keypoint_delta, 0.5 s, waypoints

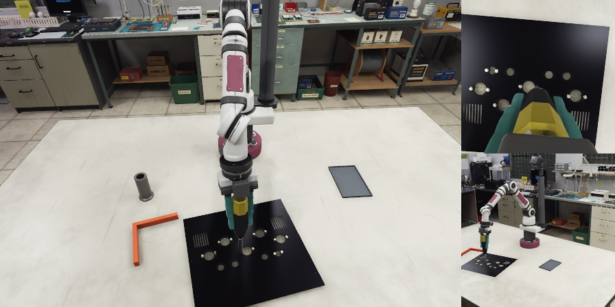R 5 535 418, 4 98 -18, -97 0 -22, 33. Camera 675, -2 62 78, 100 3 0

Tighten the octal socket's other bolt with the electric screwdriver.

R500503501469500491532500506
